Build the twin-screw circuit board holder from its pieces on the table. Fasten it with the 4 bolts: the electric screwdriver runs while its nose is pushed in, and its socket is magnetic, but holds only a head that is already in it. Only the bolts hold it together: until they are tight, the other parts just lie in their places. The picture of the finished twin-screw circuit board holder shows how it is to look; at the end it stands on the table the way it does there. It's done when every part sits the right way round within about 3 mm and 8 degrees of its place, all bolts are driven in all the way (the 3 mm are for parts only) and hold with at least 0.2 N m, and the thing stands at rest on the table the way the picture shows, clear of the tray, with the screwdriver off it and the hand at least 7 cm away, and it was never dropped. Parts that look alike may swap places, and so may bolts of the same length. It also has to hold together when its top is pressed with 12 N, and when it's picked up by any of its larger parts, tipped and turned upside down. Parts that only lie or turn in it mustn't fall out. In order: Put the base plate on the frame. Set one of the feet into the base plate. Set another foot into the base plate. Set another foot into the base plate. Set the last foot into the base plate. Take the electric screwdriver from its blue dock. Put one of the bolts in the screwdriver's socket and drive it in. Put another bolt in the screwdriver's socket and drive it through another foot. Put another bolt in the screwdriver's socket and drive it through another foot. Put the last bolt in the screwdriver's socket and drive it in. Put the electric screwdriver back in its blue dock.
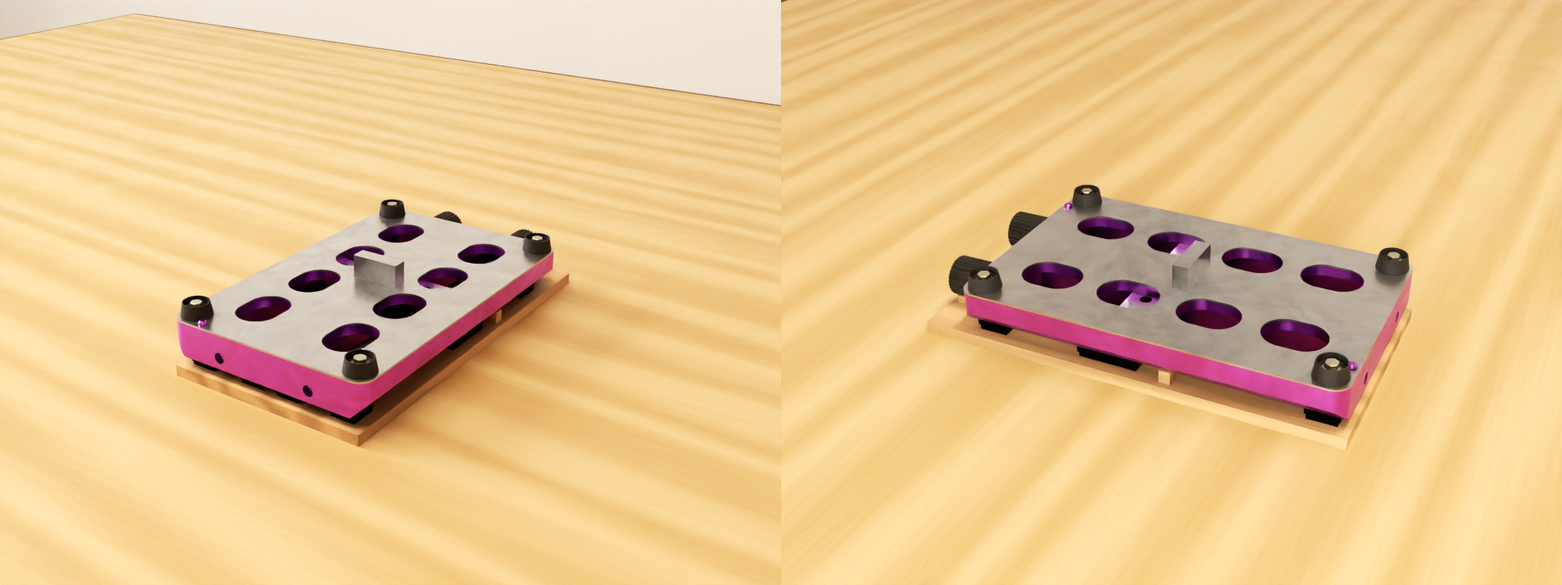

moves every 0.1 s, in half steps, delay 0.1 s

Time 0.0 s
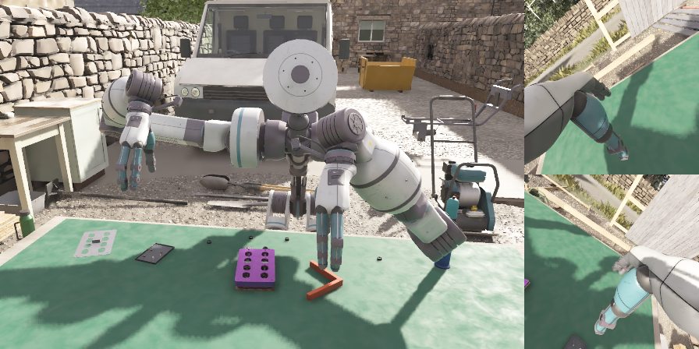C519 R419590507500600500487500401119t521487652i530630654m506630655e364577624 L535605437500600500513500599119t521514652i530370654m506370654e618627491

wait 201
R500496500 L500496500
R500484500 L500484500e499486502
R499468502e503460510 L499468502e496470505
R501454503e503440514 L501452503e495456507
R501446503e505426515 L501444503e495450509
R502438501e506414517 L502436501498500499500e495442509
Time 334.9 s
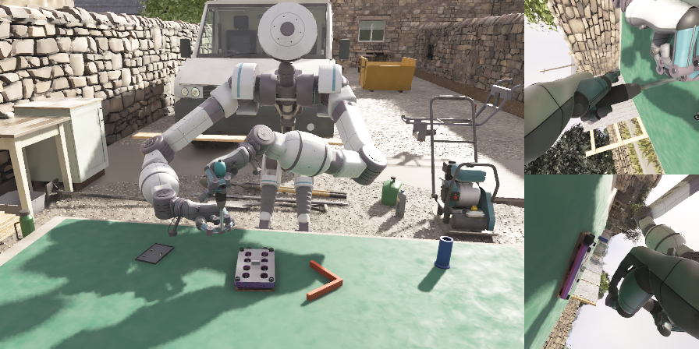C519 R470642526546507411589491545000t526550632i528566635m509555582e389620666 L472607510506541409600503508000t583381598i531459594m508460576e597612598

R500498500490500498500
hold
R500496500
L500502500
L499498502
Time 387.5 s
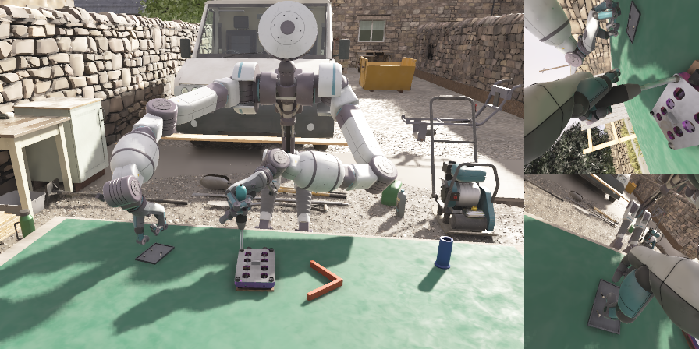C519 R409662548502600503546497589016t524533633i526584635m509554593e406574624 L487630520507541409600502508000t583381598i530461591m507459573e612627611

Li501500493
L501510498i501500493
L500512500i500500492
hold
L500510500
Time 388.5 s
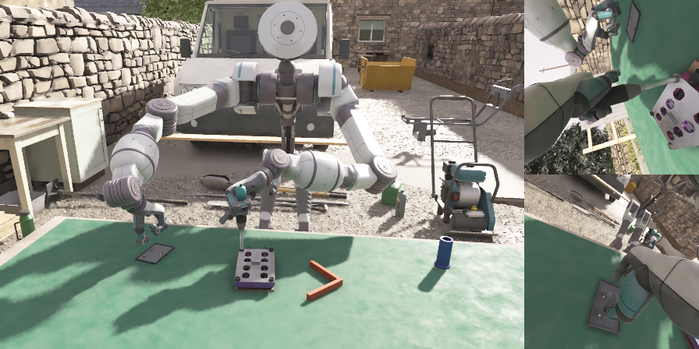C519 R409662548502600503546497589016t524533633i526584635m509554593e406574624 L487630520507541409600502509000t584381597i530461590m507460573e612627611

hold
L500510500
hold
hold
hold
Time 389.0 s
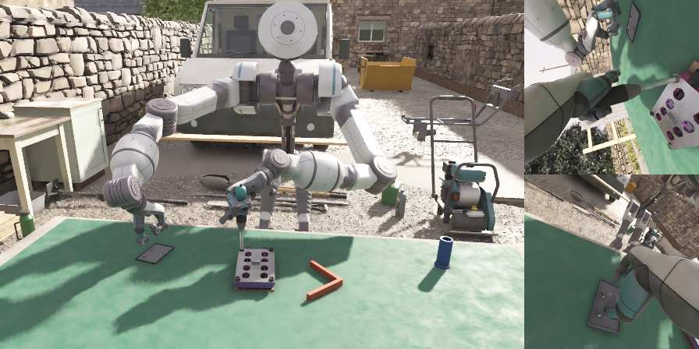C519 R409662548502600503546497589016t524533633i526584635m509554593e406574624 L487630520507541409600503509000t584381598i530461590m507460573e612627611

hold
hold
Le431616581
hold
hold
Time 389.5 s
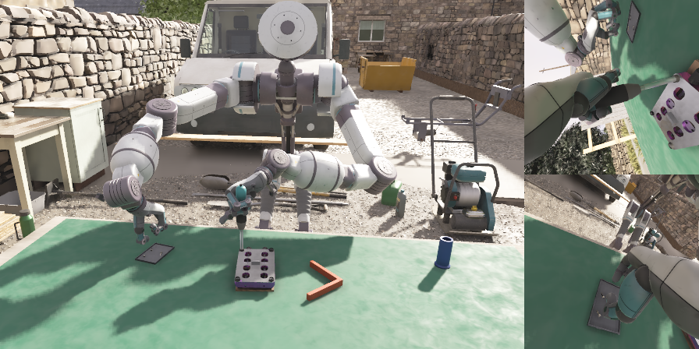C519 R409661548502600503546497589016t524533633i526584635m509554593e406573624 L487630520507541409600502508000t584381597i530461590m507460573e610631614

hold
hold
hold
hold
hold
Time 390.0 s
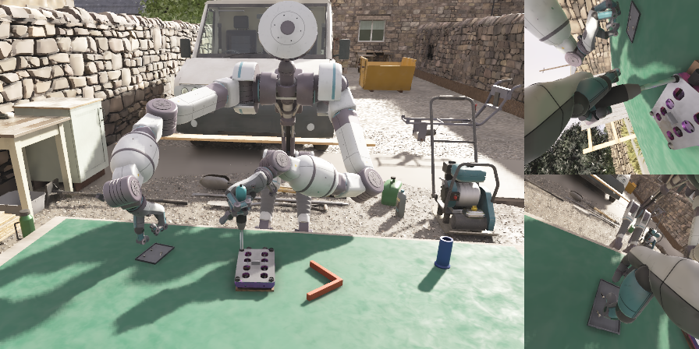C519 R409661548502600503546497589016t524533633i526584635m509554593e406574624 L487630520507541409600503509000t584381597i530461590m507460572e603641621

hold
hold
L502506501
L501504503
L501500503
L500496504
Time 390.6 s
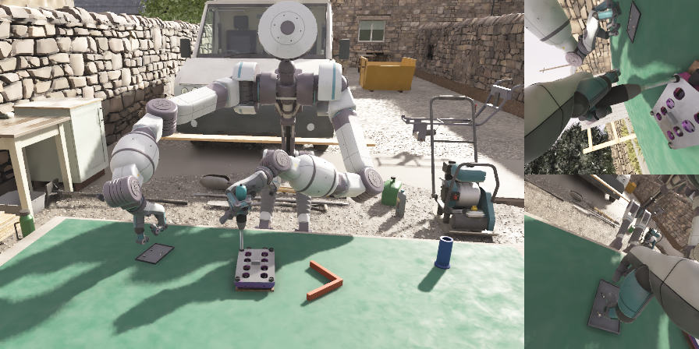C519 R409662548502600503546497589016t524533633i526584635m509554593e406574624 L487630520507541409600503509000t584381597i530461590m507460572e603641621

L500492504
L501490503
L499482502
L499476502
L499476502
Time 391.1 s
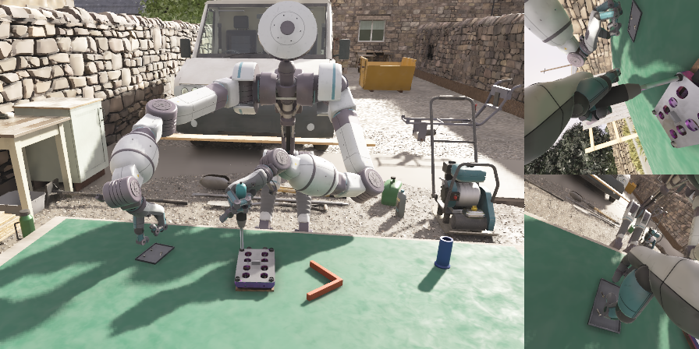C519 R409662548502600503546497589016t524533633i526584635m509554593e406574624 L487627521507540408600502509000t584381598i530461590m507460573e603641621

L502484501
L500488500
L500494500
hold
hold
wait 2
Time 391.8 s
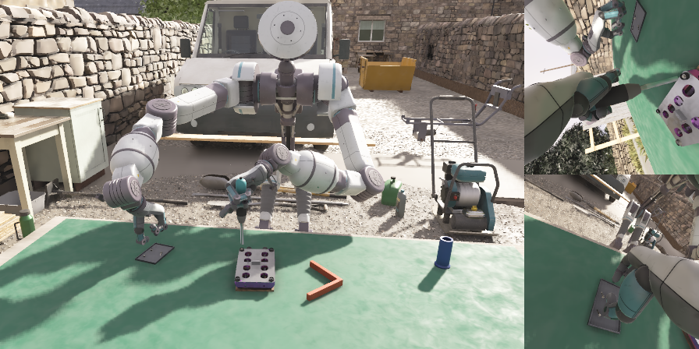C519 R409662548502600503546497589016t524533633i526584635m509554593e406574624 L487624521507540409600502508000t584381598i530461590m507460573e603639619

L500498500
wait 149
R500502500t500502500i500498500
R497508501t500505500i500495500
R495518502500502500500
R493530502i501495500
R493536502500502500500i501495500
R496534500500502500500t500501500
